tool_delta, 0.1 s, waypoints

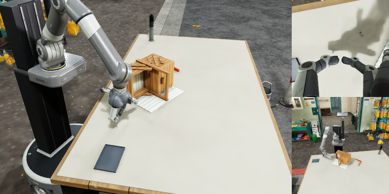R -137 800 1042, -9 98 17, 44 -11 89, 6, tips 0 -16 158, 30 125 157, 0 13 160, -30 125 157. Base. Camera 855, 0 55 84, 100 0 0

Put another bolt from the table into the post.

R497475526503506476501t500500500i500500500m500500500r500500501 B500500500
